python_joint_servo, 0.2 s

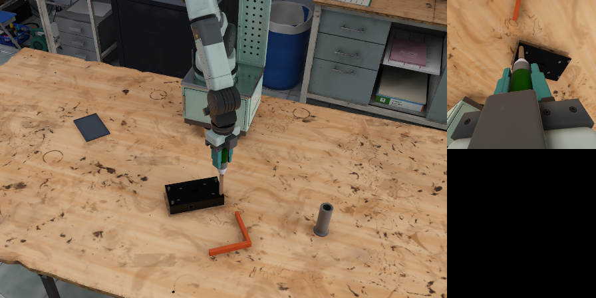R joints 1 34 28 117 -27 35 -15, 394 124 196, 1 0 -100, 87 -50 0, 34. Camera 1398 423 1161, -72 -21 -66, -30 95 3
arm.servo_j([0.022, 0.591, 0.492, 2.049, -0.480, 0.608, -0.254])
arm.gripper.move(0.034)

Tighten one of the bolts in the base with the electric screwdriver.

arm.servo_j([0.018, 0.598, 0.486, 2.047, -0.485, 0.604, -0.252])
arm.gripper.move(0.024)
